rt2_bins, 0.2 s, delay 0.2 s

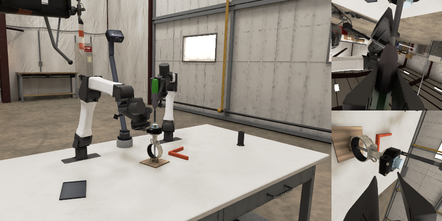R 357 -93 208, -8 85 -53, -43 44 78, 40. L 315 0 326, 53 -80 -28, 83 56 1, 30. Camera 1438 -815 511, -77 61 -17, 62 79 2

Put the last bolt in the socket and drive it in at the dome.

0 128 128 128 128 128 128 119 128 128 124 129 129 128 186
